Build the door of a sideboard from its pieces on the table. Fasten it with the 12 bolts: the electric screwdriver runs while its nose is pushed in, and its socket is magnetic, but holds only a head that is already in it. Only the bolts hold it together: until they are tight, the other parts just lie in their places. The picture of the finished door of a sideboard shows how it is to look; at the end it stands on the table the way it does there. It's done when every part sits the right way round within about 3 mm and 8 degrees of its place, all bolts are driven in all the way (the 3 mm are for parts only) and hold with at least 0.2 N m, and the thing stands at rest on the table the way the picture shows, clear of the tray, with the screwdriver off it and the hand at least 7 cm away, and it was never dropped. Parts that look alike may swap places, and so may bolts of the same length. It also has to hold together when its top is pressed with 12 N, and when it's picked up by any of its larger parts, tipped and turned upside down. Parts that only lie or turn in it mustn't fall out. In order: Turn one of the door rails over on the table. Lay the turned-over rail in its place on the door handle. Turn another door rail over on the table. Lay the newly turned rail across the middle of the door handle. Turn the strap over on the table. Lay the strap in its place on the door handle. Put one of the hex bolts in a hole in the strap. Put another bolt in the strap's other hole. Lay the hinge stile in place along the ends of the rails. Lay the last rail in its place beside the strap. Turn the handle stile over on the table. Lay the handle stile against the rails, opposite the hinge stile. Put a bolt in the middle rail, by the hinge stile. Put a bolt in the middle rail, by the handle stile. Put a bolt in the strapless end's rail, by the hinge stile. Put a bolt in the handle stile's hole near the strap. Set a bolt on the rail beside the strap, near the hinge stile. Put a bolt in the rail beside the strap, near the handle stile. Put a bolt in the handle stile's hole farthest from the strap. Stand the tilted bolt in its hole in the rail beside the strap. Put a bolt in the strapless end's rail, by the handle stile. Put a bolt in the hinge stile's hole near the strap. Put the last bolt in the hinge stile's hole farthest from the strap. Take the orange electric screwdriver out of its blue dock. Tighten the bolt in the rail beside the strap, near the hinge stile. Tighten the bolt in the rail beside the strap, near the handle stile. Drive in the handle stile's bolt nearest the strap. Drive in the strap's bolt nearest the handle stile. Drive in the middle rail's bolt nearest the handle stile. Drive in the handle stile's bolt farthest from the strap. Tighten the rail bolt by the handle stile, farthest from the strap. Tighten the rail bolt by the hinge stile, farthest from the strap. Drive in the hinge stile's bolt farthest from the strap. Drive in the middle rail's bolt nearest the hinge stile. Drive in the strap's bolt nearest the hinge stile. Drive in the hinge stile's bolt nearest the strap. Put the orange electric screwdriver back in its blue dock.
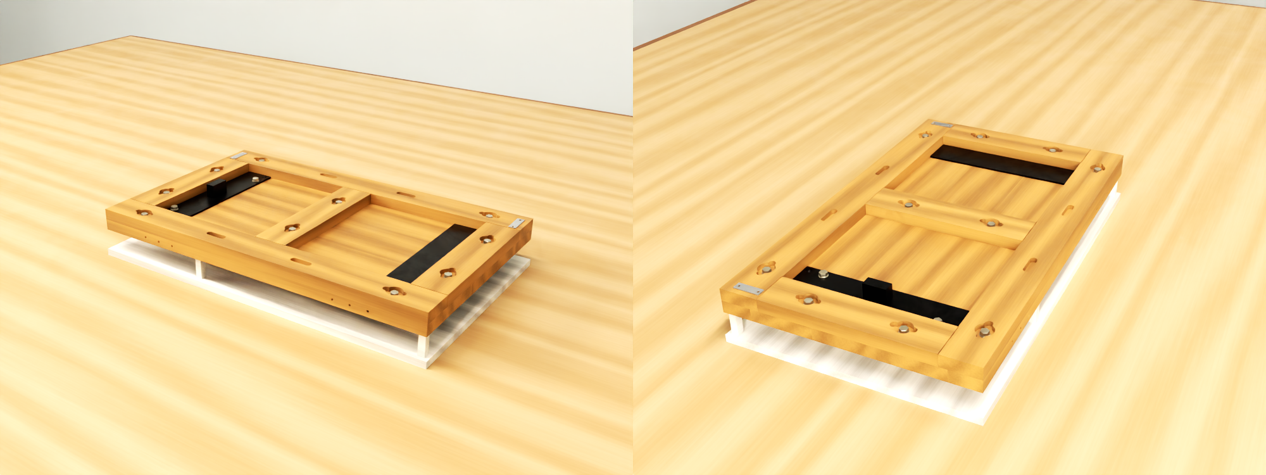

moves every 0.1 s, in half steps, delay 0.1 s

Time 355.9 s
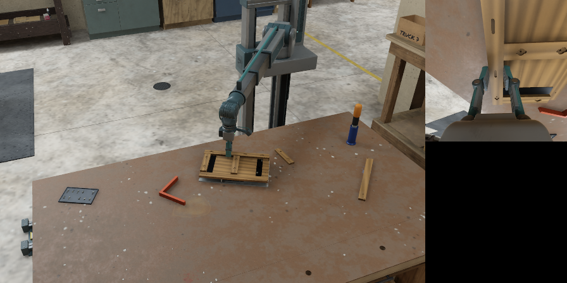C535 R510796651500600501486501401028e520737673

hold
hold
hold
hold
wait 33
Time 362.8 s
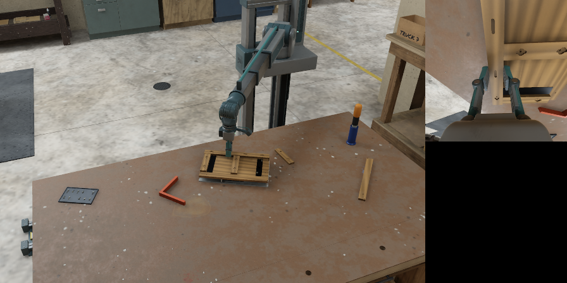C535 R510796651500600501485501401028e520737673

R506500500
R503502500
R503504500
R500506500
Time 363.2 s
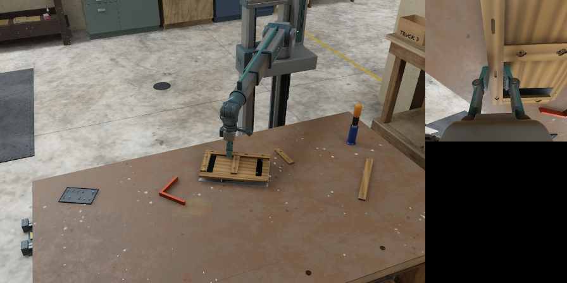C535 R511796651500600501485501401028e520737673

hold
hold
hold
hold
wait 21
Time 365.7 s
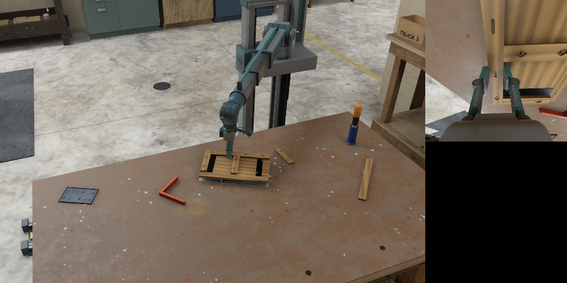C535 R511796651500600501485501401028e520737673

hold
hold
hold
hold
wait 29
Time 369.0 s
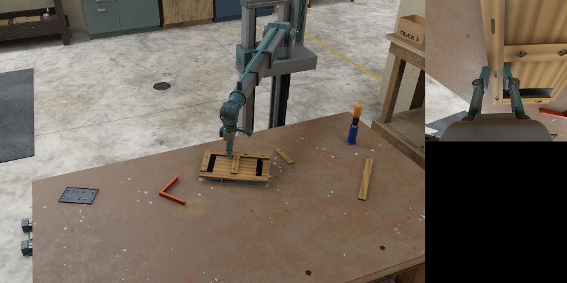C535 R511796651500600501485501401028e520737673

hold
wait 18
R501504502500500500515
R501504502500500500513
hold
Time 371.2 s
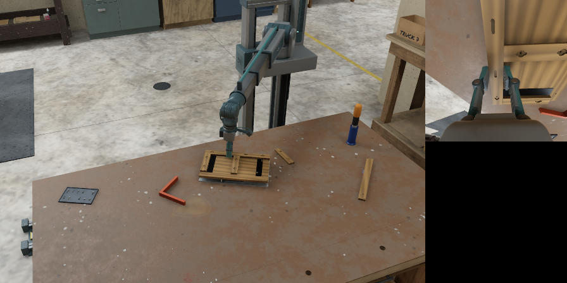C535 R511796651500600501485501401029e520737673

hold
R500490500
R497470503
R495450504
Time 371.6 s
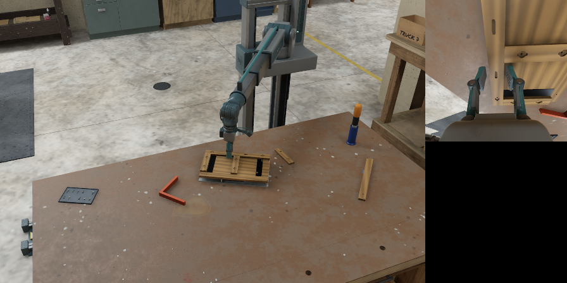C535 R511796651500600501485501401041e520736673

R496442501
R499450498
R500470497
hold
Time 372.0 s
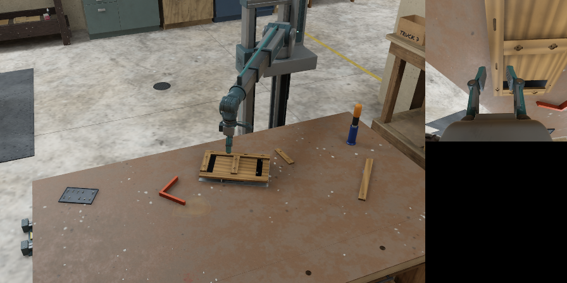C535 R511788651500600501485500401041e520730673

hold
hold
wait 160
R500500500500500500503
R510500499500490500500
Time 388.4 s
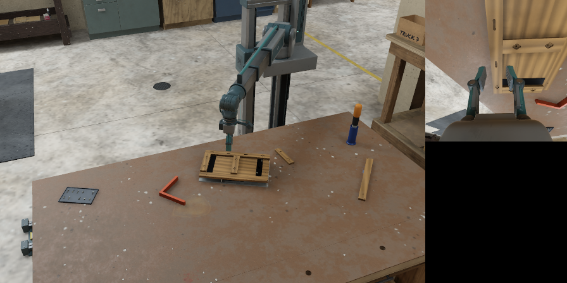C535 R511786651500600501485501401041e520729673

R524500501500476500500
R541500502500462500500
R548502504500456500500
R551502501500454500500
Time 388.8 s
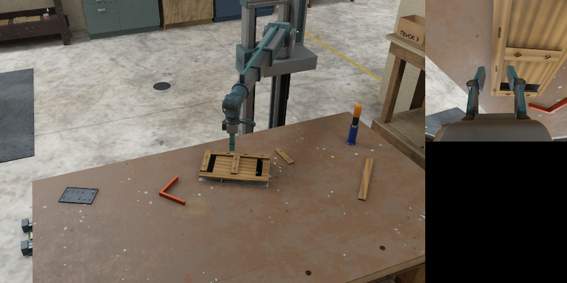C535 R515786651500600501499501400044e523729673

R551504498500454500500
R553504497500454500500
R550506497500454500500
R550508497500454500500
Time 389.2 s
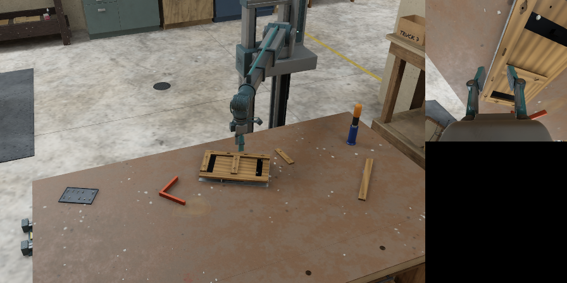C535 R525787651499600501529501404044e533729674

R551508496500454500500
R551506498500454500500
R552504500500454500500
R554504502499454498500
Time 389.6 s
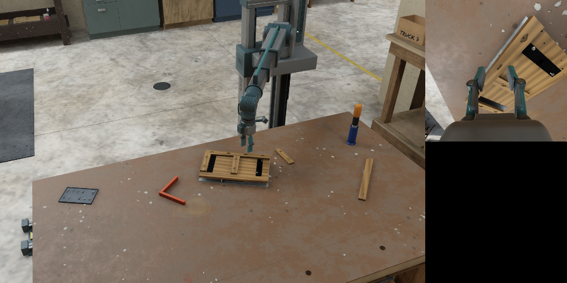C535 R532788651499600500551501414044e539730674

R552506500499454498500
R555506500502454499500
R555506500500454500500
R555506500500454500500
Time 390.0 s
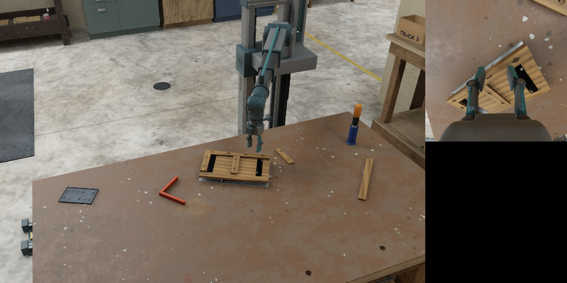C535 R541789651499600500572501431044e547731675

R552506500500454500500
R552506500500454500500
R552506500500454500500
R554506499500454500500
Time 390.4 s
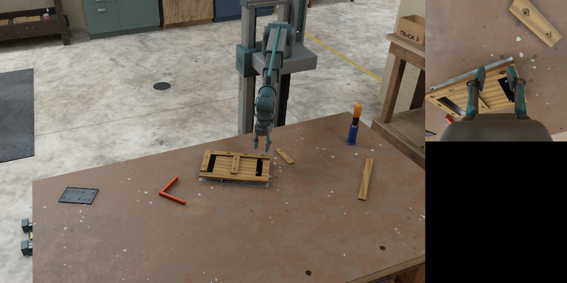C535 R550790651499600500588501453044e555732675

R554506499502456499500
R554506499502456499500
R552506500500454497500
R551504501499454498500
